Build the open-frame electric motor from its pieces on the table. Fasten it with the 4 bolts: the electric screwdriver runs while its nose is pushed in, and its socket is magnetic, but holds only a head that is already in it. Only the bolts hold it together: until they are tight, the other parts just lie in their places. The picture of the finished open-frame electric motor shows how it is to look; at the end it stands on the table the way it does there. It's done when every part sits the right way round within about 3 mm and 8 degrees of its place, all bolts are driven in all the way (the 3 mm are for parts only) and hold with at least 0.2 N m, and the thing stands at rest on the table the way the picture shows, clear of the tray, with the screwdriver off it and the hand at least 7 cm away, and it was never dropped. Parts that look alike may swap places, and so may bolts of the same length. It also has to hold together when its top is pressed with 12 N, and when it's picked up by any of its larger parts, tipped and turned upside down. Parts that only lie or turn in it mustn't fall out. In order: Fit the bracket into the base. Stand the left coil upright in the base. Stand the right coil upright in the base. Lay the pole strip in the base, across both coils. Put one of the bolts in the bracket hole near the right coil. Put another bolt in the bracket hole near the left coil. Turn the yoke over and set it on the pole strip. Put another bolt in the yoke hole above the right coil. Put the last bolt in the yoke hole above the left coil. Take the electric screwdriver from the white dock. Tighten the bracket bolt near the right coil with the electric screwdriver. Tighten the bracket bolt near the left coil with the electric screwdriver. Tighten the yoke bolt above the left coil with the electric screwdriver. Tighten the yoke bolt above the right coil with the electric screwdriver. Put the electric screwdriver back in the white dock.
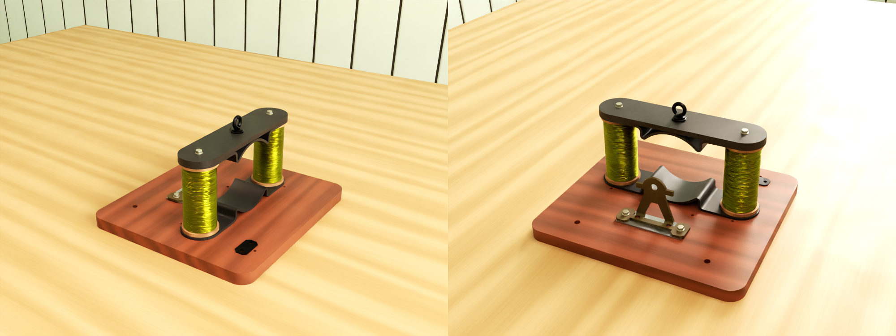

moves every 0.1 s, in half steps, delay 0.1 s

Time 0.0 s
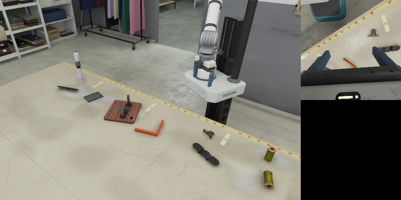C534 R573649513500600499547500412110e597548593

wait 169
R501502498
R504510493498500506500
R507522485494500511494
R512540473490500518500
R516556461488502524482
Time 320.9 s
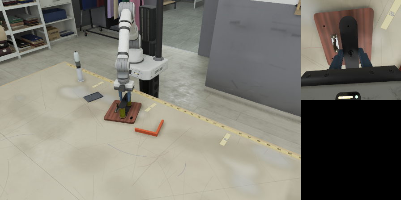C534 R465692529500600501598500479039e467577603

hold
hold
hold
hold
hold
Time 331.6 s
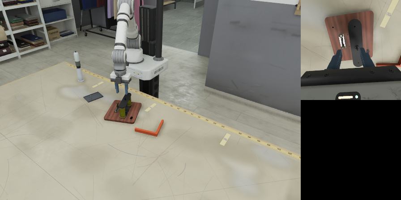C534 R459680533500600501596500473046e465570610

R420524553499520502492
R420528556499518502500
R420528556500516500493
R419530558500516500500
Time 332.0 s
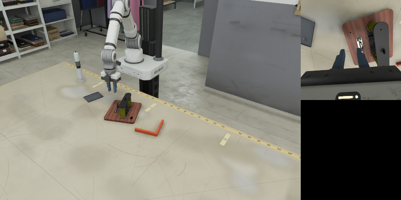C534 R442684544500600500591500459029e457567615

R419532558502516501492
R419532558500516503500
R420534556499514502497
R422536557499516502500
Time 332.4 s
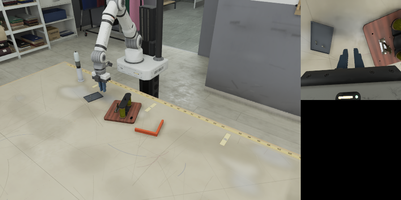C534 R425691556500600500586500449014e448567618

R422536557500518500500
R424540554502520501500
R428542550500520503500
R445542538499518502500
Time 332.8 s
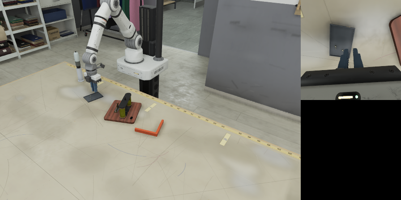C534 R408699568500600500579500438011e438569620

R463536526499514502500
R481528513
R492518504
hold
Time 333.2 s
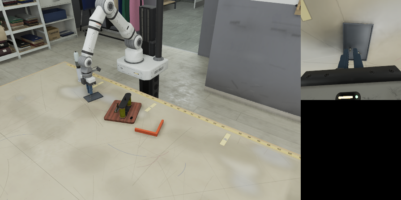C534 R399707574500600499572500431011e431573619

hold
hold
hold
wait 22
R500504500
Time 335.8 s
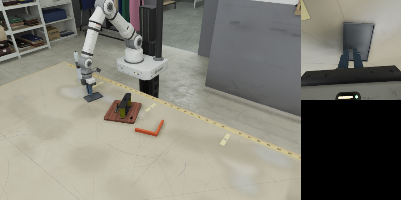C534 R399708574499600499572500431011e431573619

R499512502
R499520502
R498522499
R498518499
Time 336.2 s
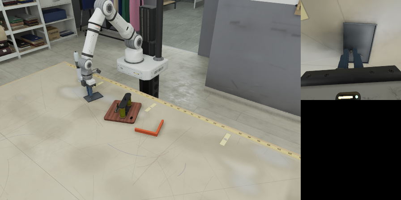C534 R399711574499600499572500431011e430575617

R500512500
R499506502
hold
R500500500
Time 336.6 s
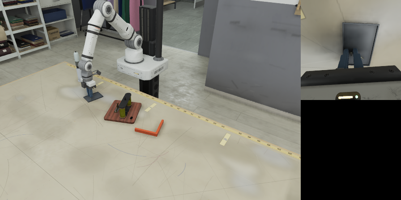C534 R399713574499600499572500431011e429577616

R500500500500500500489
hold
hold
hold
hold
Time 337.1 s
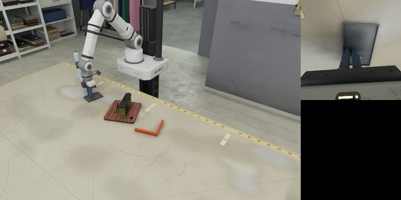C534 R399713574499600499572500431006e429577616

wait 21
R500498500
R500496500500502500500
R500494500500510500500
R500492500500524500500
R501492498500538500500
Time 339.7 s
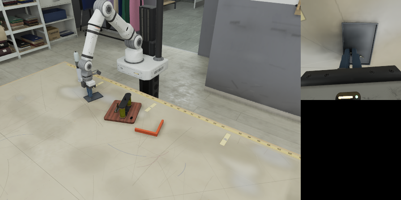C534 R399712574499600499569500427006e429576616

R501496498500550500500
R500498500500556500500
R500500500500558500500
R500500500500558500500
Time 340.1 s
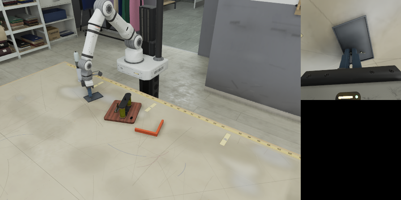C534 R399711574499600499538500408006e430576617

R501502498500554500500
R500504500500544500500
R500508500500530500500
R500508500500518500500
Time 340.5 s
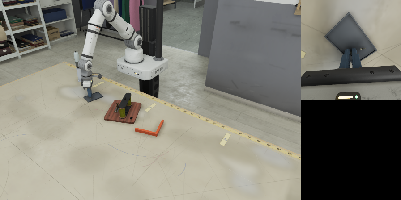C534 R399712574499600500503500400006e429576616

R500506500
hold
R500502500
R500502500500500500515
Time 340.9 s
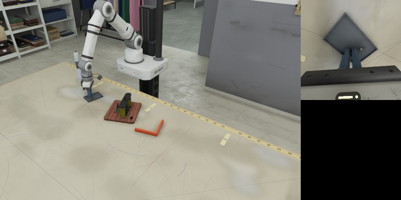C534 R399713574499600500498500400006e429577616

R500502500500500500505
hold
hold
hold
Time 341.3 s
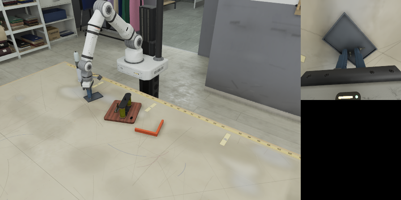C534 R399713574499600500498500400013e429577616

hold
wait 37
R500496500
R503488500497502497500
R504480498491512492500
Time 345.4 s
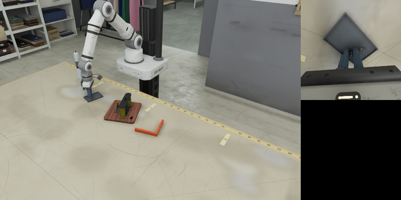C534 R399713574499600500498500400011e429577616

R503478497486524486500
R504484495478536479500
R508490494473546473504
R508492494469552469500
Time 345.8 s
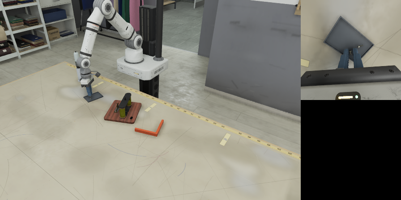C534 R400709573508599489482491402011e428574620

R508492491467554468500
R506492489467554468500
R503492490467554468500
R500490490467554468500
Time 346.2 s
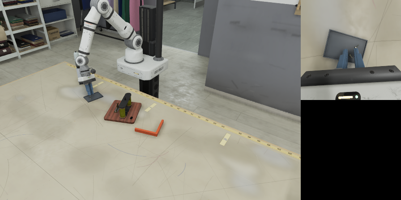C534 R402708572521590463444480420015e422574626

R500488490467556468500
R500488490469556469503
R499490492469554469500
R496490492469554469500
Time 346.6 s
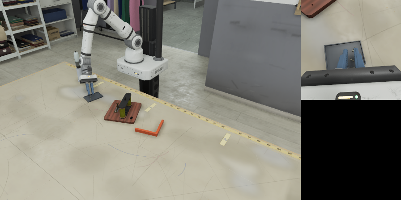C534 R402706570520574435413482453015e416576629

R494492492467552471496
R494498495473542476500
R496506499481532482500
R497512500489518491500
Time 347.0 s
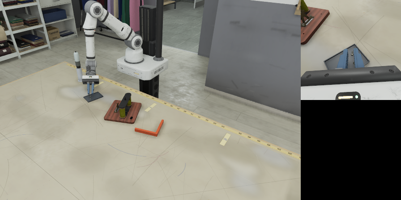C534 R402705568507555417401496489014e411581628

R500514500495506496500
R500510500498502499500
hold
hold
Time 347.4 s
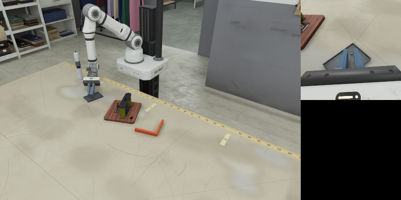C534 R401707568502551414400500498014e408585626

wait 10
R500502497
R499510492
R497516487
R497518485500502500500
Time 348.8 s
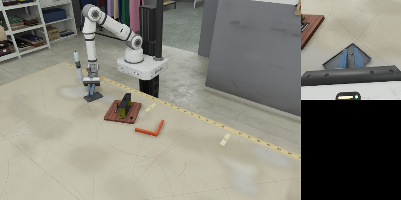C534 R401708568502551414400500498014e408586625

R499514489
R502510494
R500504500
R500502500
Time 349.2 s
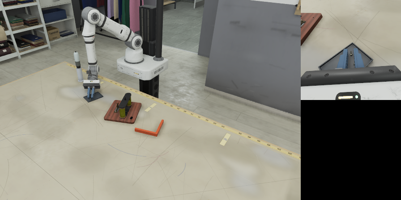C534 R401711565501550414400500499014e408589622

R500502500500500500486
hold
hold
hold
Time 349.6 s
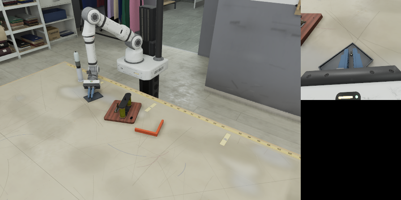C534 R401711565501550413400500499007e407589622

hold
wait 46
R499496502
R500486500503500500500
R508466496509496505500
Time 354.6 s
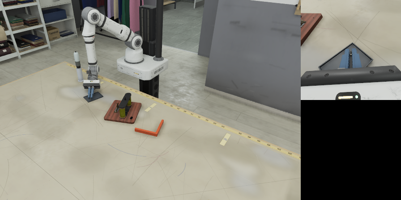C534 R401711565501550414400500499006e407589622

R518448494515490510500
R534432490524484515500
R548426485533478519500
R564428482538476520500
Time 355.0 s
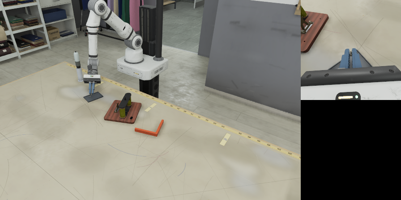C534 R406699564504562421401493490006e419576626

R569436479538476520500
R565446478534478518500
R562454478529482516500
R556462482524484515500
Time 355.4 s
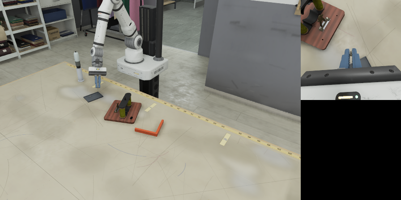C534 R420686560504580440406483471006e441560633

R551472485521486512500
R543476486518488510500
R541478487516488508500
R544480487518488510500
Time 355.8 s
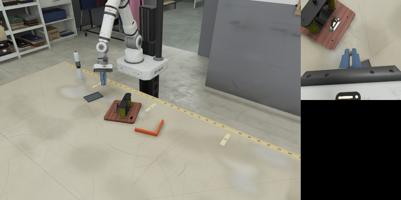C534 R430680556502588452411480459006e452556637

R550482487520488511500
R553482486521488512500
R554482488523486513500
R566484482529482516500
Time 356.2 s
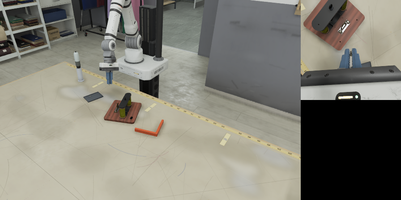C534 R441676553498593465417479449006e459555637

R581486474536478519500
R589498470542474524500
R588510471545472527500
R576528477545472527500
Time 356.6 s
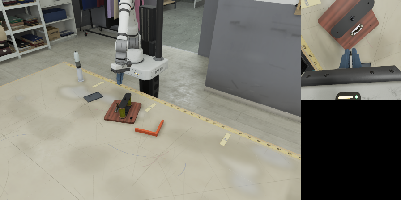C534 R458674548487599489430483430006e467558629

R561542483542472524500
R539550491532478518500
R522548495520486511500
R508534499509494505500
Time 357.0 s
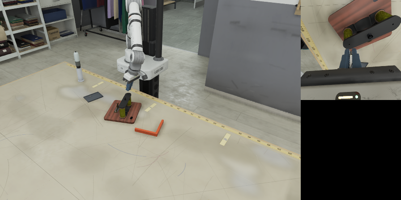C534 R469683545471595511446493416006e477569612

R503522500
R500510500
hold
hold
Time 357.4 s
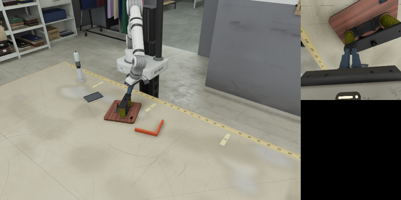C534 R470687545469594513447495415006e478573608

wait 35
R500502500
R500504500502500501500
R499506502
R499508502
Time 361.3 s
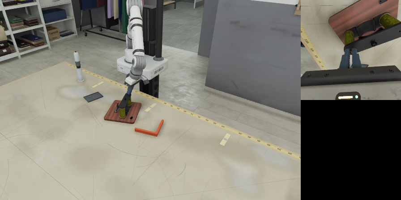C534 R470687545469594514447495415006e478573607

R499508502
R500506500
hold
hold
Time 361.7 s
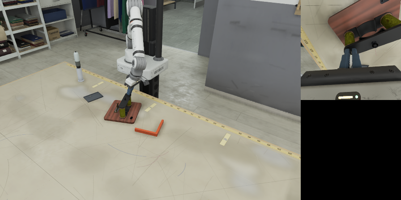C534 R469689545469594514447495415006e479574607

hold
hold
hold
hold
hold
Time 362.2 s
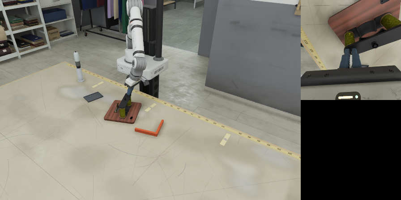C534 R469689545469594514447495415006e479574607

hold
R502502501
R502504501500500500514
R500502500500500500506
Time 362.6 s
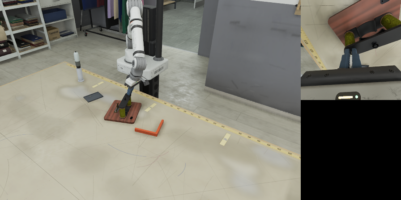C534 R470689545469594514447495415006e479574607

hold
hold
hold
hold
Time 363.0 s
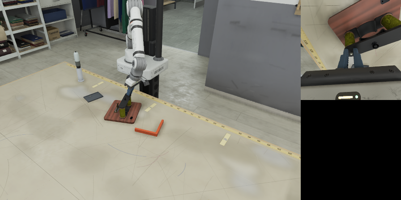C534 R470689545469594514447495415012e479574606

hold
hold
hold
hold
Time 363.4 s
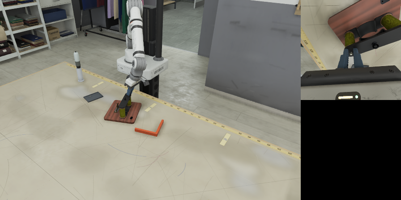C534 R470689545469594514447495415012e479574606

hold
hold
hold
hold
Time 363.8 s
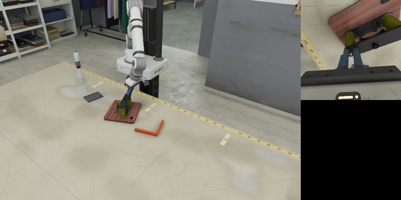C534 R470689545469594514447495415012e479574606

hold
hold
hold
hold
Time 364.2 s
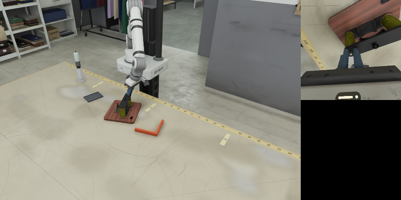C534 R470689545469594514447495415012e479574606

hold
hold
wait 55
R500496500
R500490500
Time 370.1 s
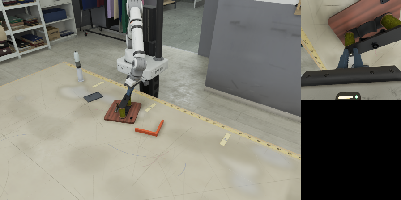C534 R470689545469594514447495415012e479574606

R494480501502494501500
R484474500505484504500
R469472500509466508500
R454474499514452509500
